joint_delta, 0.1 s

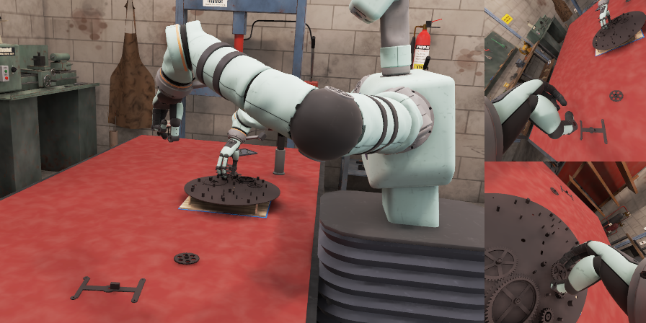R joints 28 63 -15 87 119 -83 -30, 495 -368 73, -1 1 -100, 48 88 0, 34, tips 13 16 105, 20 63 106, 5 62 106. L joints 62 86 -31 109 126 -82 18, 490 280 311, 0 1 -100, -70 71 0, 7, tips 14 -25 90, 15 -53 91, 5 -37 62. Torso joints 219. Base. Camera 209 1106 501, 16 -96 -25, -98 -17 5

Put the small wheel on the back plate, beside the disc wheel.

R501499497502493502503496t500502499i500499500m500499500 L500500500500500500500499t500500500i500500500m500500500 B500500500
